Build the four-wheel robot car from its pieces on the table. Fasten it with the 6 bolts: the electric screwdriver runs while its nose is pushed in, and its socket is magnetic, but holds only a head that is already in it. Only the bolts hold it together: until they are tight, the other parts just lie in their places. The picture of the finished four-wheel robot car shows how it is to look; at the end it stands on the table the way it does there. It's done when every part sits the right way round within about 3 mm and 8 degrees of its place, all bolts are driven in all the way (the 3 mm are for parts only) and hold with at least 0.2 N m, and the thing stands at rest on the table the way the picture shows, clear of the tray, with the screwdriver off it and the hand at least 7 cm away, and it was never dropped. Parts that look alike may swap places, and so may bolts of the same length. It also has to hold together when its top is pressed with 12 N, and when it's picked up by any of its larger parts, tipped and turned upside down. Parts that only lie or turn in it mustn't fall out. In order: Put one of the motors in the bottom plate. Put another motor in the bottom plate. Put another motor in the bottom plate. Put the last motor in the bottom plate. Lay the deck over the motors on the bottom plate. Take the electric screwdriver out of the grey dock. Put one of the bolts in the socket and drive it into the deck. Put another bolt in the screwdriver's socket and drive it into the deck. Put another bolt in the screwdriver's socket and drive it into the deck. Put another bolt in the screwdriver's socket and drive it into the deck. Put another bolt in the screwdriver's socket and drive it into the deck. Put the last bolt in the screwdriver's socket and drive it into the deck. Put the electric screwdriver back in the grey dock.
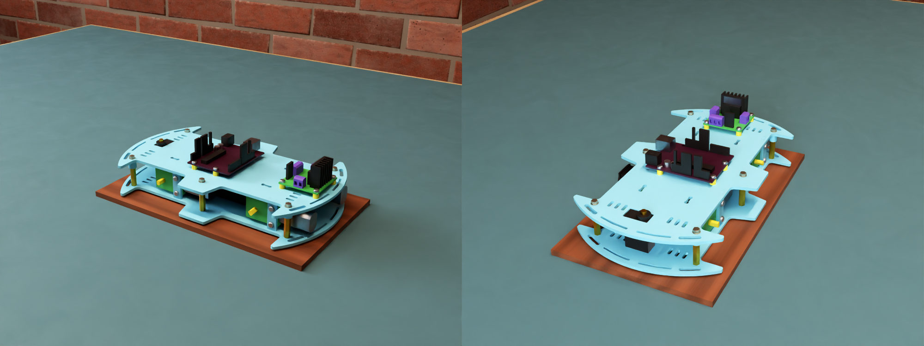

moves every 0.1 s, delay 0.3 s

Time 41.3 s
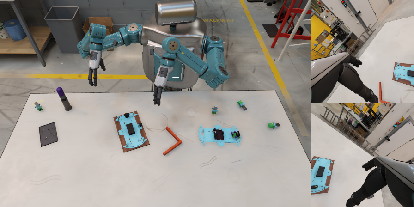C550 R425695461500600500473500404096t515488623i521606624m504606625e395698521 L503687426500600500527500596096t515512623i521394624m504394625e570681447

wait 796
Li499500500m500505500
Li497500500m500529496
Li496500500m501553477
Li495500500m502553460
Lm502532455
Lm501511471
Lm500501489
Lm500501496
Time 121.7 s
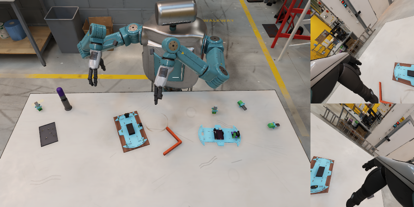C550 R425695461500600500473500404096t515488623i521606624m504606625e395698521 L503687426500600500527500596077t515512623i517395624m505445604e570681447

hold
hold
hold
hold
hold
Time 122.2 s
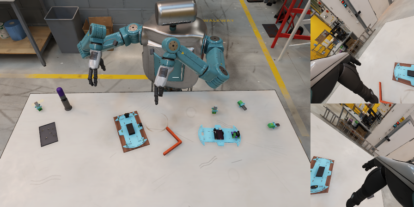C550 R425695461500600500473500404096t515488623i521606624m504606625e395698521 L503687426500600500527500596072t515512623i515395624m506457574e570681447

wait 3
Li500502501
L507503502501500501500t500495502i500509502e511501498
L518508504504500504500t500495501e528502497
L530513506506501506500t500496501e546503497
L539516508508501508500t500494501e559503501
L544520510510501509500t500492502i500506501m500500499e564511505
L546522511511501509500t500484502i500514501m500500497
L546523512510501509500t500478502i501522501m500500497
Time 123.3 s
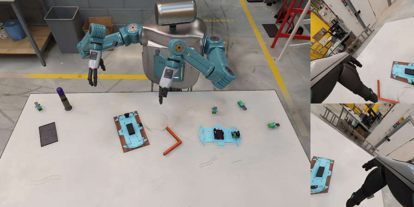C550 R425695461500600500473500404096t515488623i521606624m504606625e395698521 L508689427496600503527498596063t515508624i515403626m506457574e581681446

L546523512510501509500m500500497
L546522513510500509500t500510498i500487499m500500503
L547522513509499508500i499480498
L547522513508498507500
L547522512507496505500e555501551
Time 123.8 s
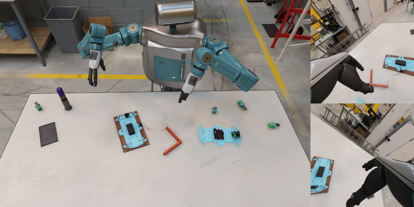C550 R425695461500600500473500404096t515488623i521606624m504606625e395698521 L532701435478595521530486594031t515486627i516424627m506457571e613692453

L547521512506495504500
L547521512505494503500
L547522512505492503500
L547522512505492503500
L546521512504492502500
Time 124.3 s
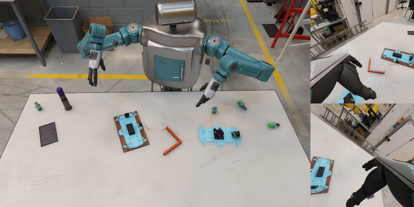C550 R425695461500600500473500404096t515488623i521606624m504606625e395698522 L557713442465588531528478594057t515502625i515404625m506457575e642696478

L546521511504492501500e508470555
L547521511504492499500
L547521512503492497500
L545521514502492495500
L544521514502492494500
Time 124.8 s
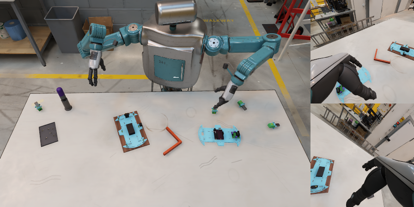C550 R425695462500600500473500404096t515488623i521606624m504606625e395698522 L581724449457584532516472595057t515502625i515404625m506457575e654678512

L544521513502492492500
L545522513502492491500
L545522513502492490500
L545521513502492489500e494492515
L544521513501493488500
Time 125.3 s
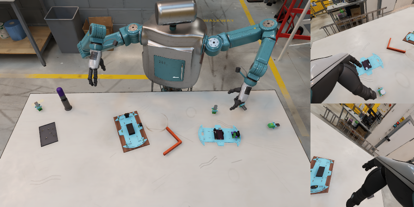C550 R425695461500600500473500404096t515488623i521606624m504606625e395698522 L605735456459586530499467594057t515502625i515404625m506457575e651670531

L543522513501494488500
L543521513502495487500
L543521513502496485500
L543521513502498483500
L543521513503499483500e500497495
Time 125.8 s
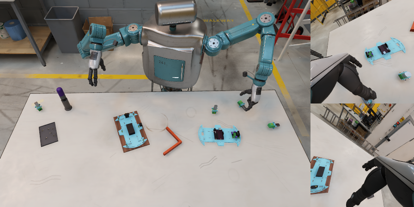C550 R425695461500600500473500404096t515488623i521606624m504606625e395698521 L626746463471592528481466592057t515502625i515404625m506457575e648665538

L543521513503499482500
L542522513503499481500
L540521512503500482500
L539521511503500482500
L535519510502500484500
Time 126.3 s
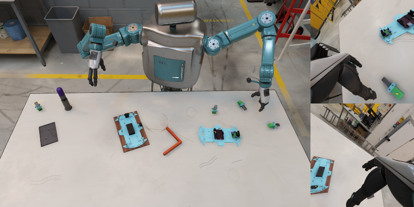C550 R425695461500600500473500404096t515488623i521606624m504606625e395698521 L653759472498595532466469589057t515502625i515404625m506457575e648662537

L529515508501500487500
L519510506501500491500
L508504503
L502501500
hold
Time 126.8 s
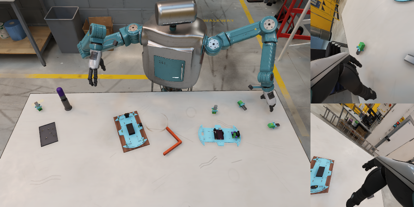C550 R425695461500600500473500404096t515488623i521606624m504606625e395698521 L673769478525590537458476588057t515502625i515404625m506457575e650667533

hold
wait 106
L496499502497498505500e499499509
L492498504493496512500
L490497505490496516500
L489498506490496517500
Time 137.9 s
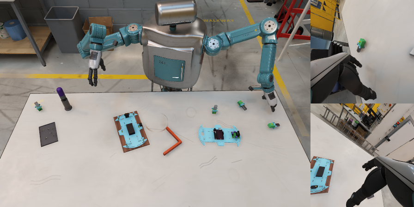C550 R425695461500600500473500404096t515488623i521606624m504606625e395698521 L675770479528588537457477587057t515502625i515404625m506457575e651669532

L488498506490496517500
L488498506491496517500
L492499505493497513500
L495500502495498508500
L497500501497498505500
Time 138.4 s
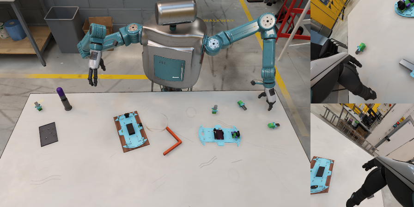C550 R425695461500600500473500404096t515488623i521606624m504606625e395698522 L668769481502597523457480588057t515502625i515404625m506457575e648664539

L499498500497499503500e493482462
L498499501498499503500e490481445
L496501501498499504500e490488444
L496502502498499505500
L497501502497499505500
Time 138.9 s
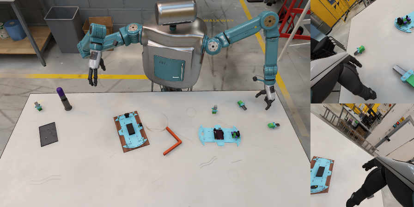C550 R425695462500600500473500404096t515488623i521606624m504606625e395698521 L665769482487598514456481588057t515502625i515404625m506457575e645654526

L495500503496498507500
L492500504493497512500
L490500505491496515500
L489500506491496517500
L488500506491496517500
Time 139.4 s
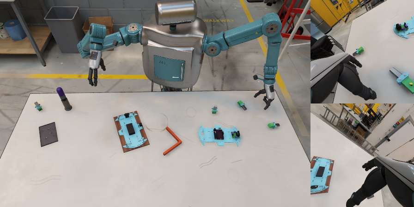C550 R425695462500600500473500404096t515488623i521606624m504606625e395698521 L663769482479597509456483588057t515502625i515404625m506457575e643652512

L487500505490496517500
L487500505490496517500
L487501506490496517500
L487501506490496517500
L488501505490495517500
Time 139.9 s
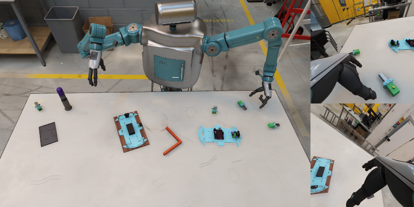C550 R425695461500600500473500404096t515488623i521606624m504606625e395698522 L656768484450586489455485588057t515502625i515404625m506457575e647659511

L488501504490495517500
L487501504490496516500
L490500504493497513500
L495500502
hold
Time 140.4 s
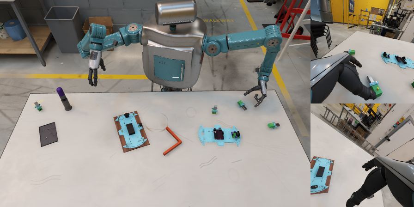C550 R425695461500600500473500404096t515488623i521606624m504606625e395698522 L649767486431566471452487587057t515502625i515404625m506457575e652671512

L500500500500500500500
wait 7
L500501500
L497507499
L493516498
L490522497
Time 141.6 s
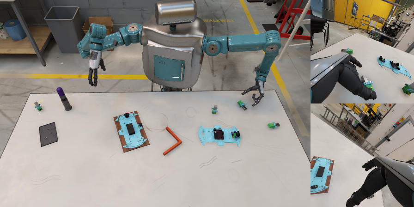C550 R425695461500600500473500404096t515488623i521606624m504606625e395698521 L646767487423553464451487586057t515502625i515404625m506457575e653676511

L489523495501500500500
L490520495
L493515496
L496509498
hold
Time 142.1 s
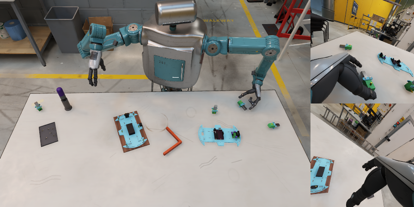C550 R425695461500600500473500404096t515488623i521606624m504606625e395698521 L642775485423553464451487586057t515502625i515404625m506457575e654683508

hold
hold
Lt500497500i500506501
Lt500496500
Li500506500
Lt499496500i499504500
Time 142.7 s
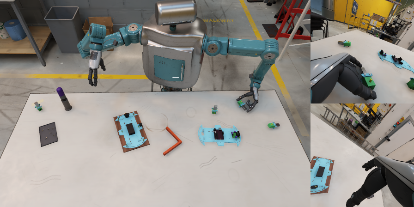C550 R425695461500600500473500404096t515488623i521606624m504606625e395698521 L640779484423553464451487586057t515502625i515404625m506457575e654687507

Lt499496500i499504500
Li500505500
Lt500497500
Lt501501500i500504500
Lt501497500m500500499
Lt500491500i500509500m500500497
Lt500484500i500514500
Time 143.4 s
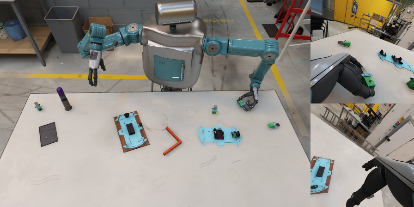C550 R425695461500600500473500404096t515488623i521606624m504606625e395698521 L640779484423553464451487586046t515496625i516413626m506457575e654687507

Lt500484499i501515499m500500497
L500498500t501483499i501516499m500500497
L500491500m500500497
L500483500m500500497
L500476501m500500497
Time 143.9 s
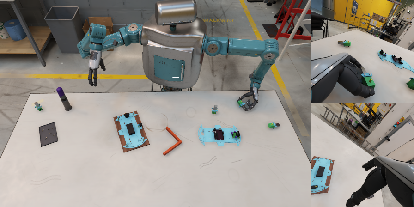C550 R425695461500600500473500404096t515488623i521606624m504606625e395698521 L640779484423553464451487586044t515494625i515415626m506457572e654687507

L499476501m500500497
L499485501m500500497
L500495500m500500497
hold
Lm500499498
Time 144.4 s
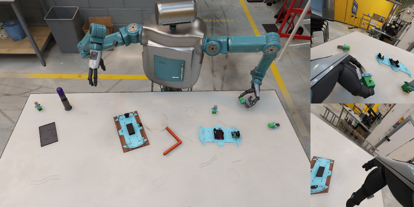C550 R425695461500600500473500404096t515488623i521606624m504606625e395698521 L640770484423553464451487586044t515494624i515415626m506457567e653677510

hold
Lm500499499
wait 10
B501496501
B502489504
B503481507
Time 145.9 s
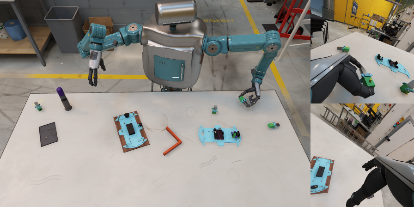C550 R425695461500600500473500404096t515488623i521606624m504606625e395698521 L640769484423553464451487586044t515494624i515415626m506455563e653676510

B504473509
B505466511
B507459514
B508452517
B509446519
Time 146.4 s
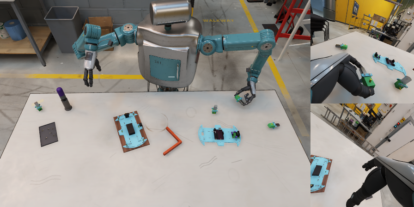C550 R418695460500600500475500403096t515488623i521606624m504606625e388698520 L632769488424553463449487585044t515494624i515415626m506455563e646676514

B510442520
B511438521
B511435522
B511433523
B512431524
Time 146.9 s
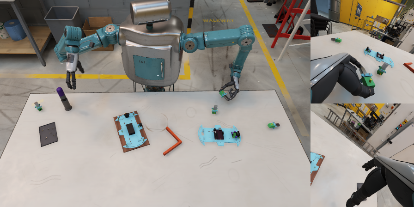C550 R396695455500600500482500402096t515488623i521606624m504606625e364698513 L608769498427553457443487581044t515494624i515415626m506455563e621676524

B512431524
B512432524
B511434523
B511437522
B510440520
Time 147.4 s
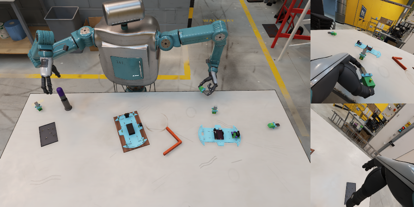C550 R367695447500600500491500400096t515488623i521606624m504606625e331698502 L575769508431553451436487576044t515494624i515415626m506455563e587676535

B510445519
B509450517
Lt500484500 B507456515
B506462513
B505470511
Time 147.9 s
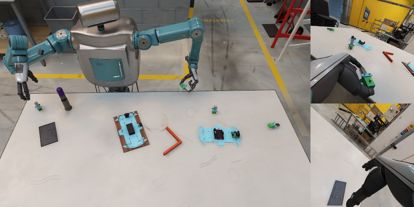C550 R343695437500600500499500400096t515488623i521606624m504606625e302698489 L545769515435553445430487570044t515494624i515415626m506455563e554676543

Lt502483499 B503478508
B502486505
B501493502
Lt502484499
hold
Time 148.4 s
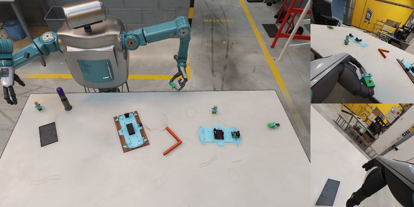C550 R331695431500600500503500400096t515488623i521606624m504606625e286698480 L529769518437553443427487567044t514494625i515415626m506455563e535676546

hold
hold
hold
hold
hold
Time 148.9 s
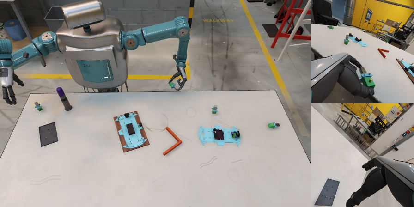C550 R331695431500600500503500400096t515488623i521606624m504606625e285698480 L529769518437553443427487567044t514494624i515415626m506455563e533676546

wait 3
R500499500 L500499500
R500493501e501494501 L500494500e501495497
R500484502e502486503 L500485500
R500477502499500500500e503479505 L500478501e502480498
R500474501e503476505 L500474501499500500500
R500475499e504476504 L500475500e501476499
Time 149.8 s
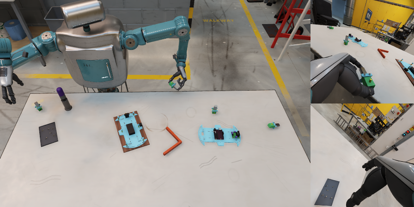C550 R330693431500600500503500400096t515488623i521606624m504606625e285697480 L529767518437553443427487567044t514494624i515415626m506455563e533676546

R500480498e504481503 L500479499500500500500
R500488499501500500500 L500487500e501486497
R500496499
L500499500501500500500
R500501499
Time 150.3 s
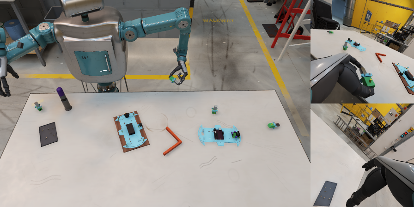C550 R331681432500600499503499400096t515488623i521606624m504606625e287686482 L529756518437553443427487567044t514494624i515415626m506455563e534663546

hold
hold
hold
hold
hold
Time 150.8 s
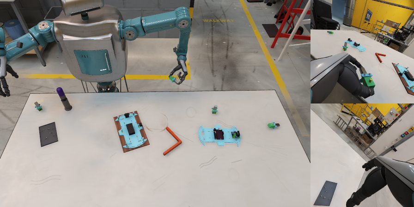C550 R331681431500600500503500400096t515488623i521606624m504606625e287684482 L529754518437553443427486567044t514494624i515415626m506455563e534662545

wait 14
Le500499505
Le499497512
Le498497516
Le497497517
Le497497518
Le496497519
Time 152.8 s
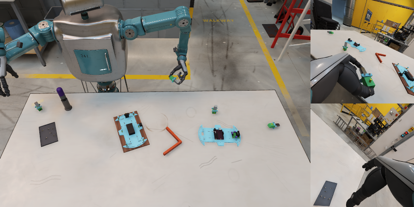C550 R331680431500600500503500400096t515488623i521606624m504606625e287684482 L529754518437553443427487567044t514494624i515415626m506455563e534661548

Le495498521
Le494499522
Le494499523
Le493500524
Le492501525
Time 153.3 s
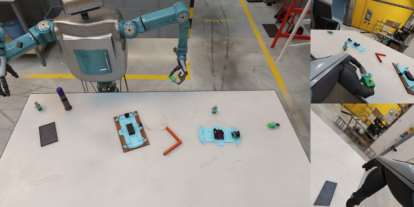C550 R330681431500600500503500400096t515488623i521606624m504606625e287684482 L529755518437553443427487567044t514494624i515415626m506455563e532660557

Le491503526
Le490504526
Le489506525
Le488507525
Le488508524
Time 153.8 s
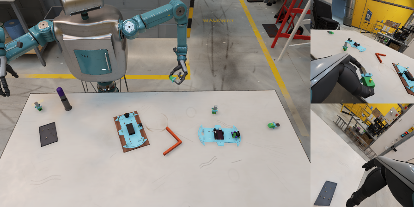C550 R331680431500600500503500400096t515488623i521606624m504606625e287684482 L529754518437553443427486567044t514494624i515415626m506455563e527660570

Le488509522
Le488510521
Le487510519
Le488511518
Le488511517
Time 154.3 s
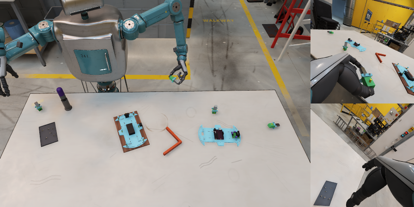C550 R331680431500600500503500400096t515488623i521606624m504606625e287684482 L529755518437553443427486567044t514494624i515415626m506455563e521664583

Le488511516
L500500500e488512514
L495500492502502497500
L489501481504503493500
L483501470507505488500
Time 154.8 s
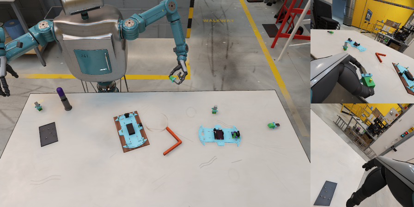C550 R331680431500600500503500400096t515488623i521606624m504606625e287684482 L529755518437553443427486567044t514494624i515415626m506455563e514670592

L479501463508507486500
L477501460509507485500
L477502459509507484500
L477501459509507484500
L477500459509507484500e525502463
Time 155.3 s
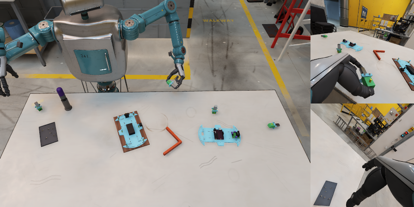C550 R331680431500600500503500400096t515488623i521606624m504606625e287684482 L524756509442564451430490570044t515494624i515415626m506455563e515671591

L476499459509507484500
L476500459509507484500
L474501459510507484500
L473502459509507484500
L474502459509507484500
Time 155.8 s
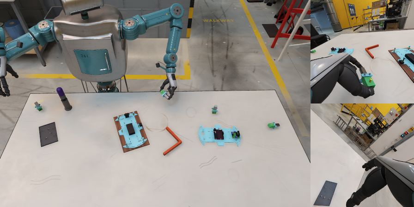C550 R331680431500600500503500400096t515488623i521606624m504606625e287684482 L512757487458586471438496578044t515494624i515415626m506455563e527672575

L476502458509507484500
L476502459509507484500
L476502460509507484500
L476503460509507484500
L476504460509507484500e475509431
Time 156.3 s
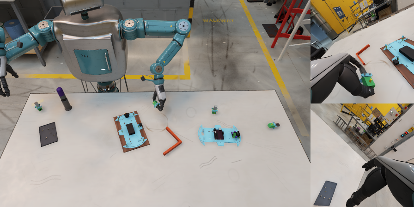C550 R331680431500600500503500400096t515488623i521606624m504606625e287684482 L499759464484598493448498586044t515494624i515415626m506455563e536679540

L476504460509507484500
L476504460509507484500
L475505461509507485500
L475504461509508485500
L475505462509508485500e451502456
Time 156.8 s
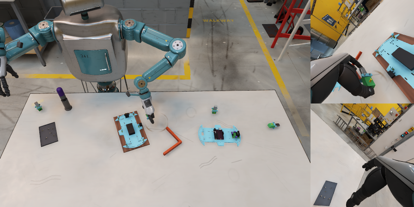C550 R331681431500600500503500400096t515488623i521606624m504606625e287684482 L488761443513599511459495591044t515494624i515415626m506455563e526686503

L476506464508507485500
L482510473505505489500
L489515484503503494500
L496513494
hold
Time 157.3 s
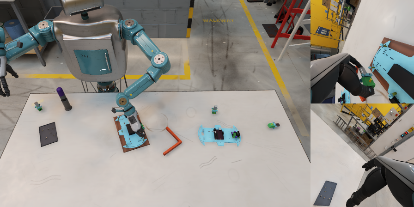C550 R330680431500600500503500400096t515488623i521606624m504606625e287684482 L477763423541588524469489594044t515494624i515415626m506455563e502689478

L500501500
L500500500
hold
hold
hold
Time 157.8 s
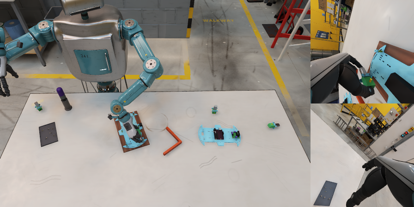C550 R331680431500600500503500400096t515488623i521606624m504606625e287684482 L474768419546585526471487595044t515494624i515415626m506455563e494692474

hold
Lt500484500
hold
hold
Lt500484499
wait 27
L499503500
L499510500500500499500
L498515500
L499514500
L500511499
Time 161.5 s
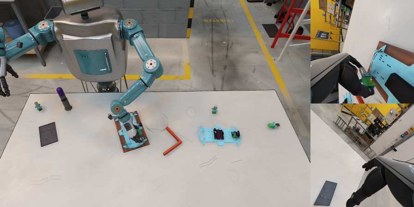C550 R331680431500600500503500400096t515488623i521606624m504606625e287684482 L474768418546585525471488595044t515494625i515415626m506455563e494692474

L500507500499500500500
L499503500
L500501500
L501501501
hold
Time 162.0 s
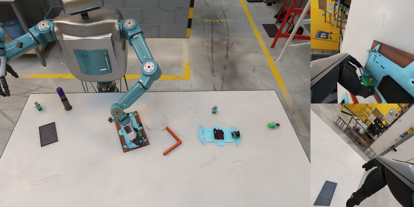C550 R331680431500600500503500400096t515488623i521606624m504606625e287684482 L474774418547584526471488595044t515494625i515415626m506455563e492696474

L502500501
hold
hold
L501500500
hold
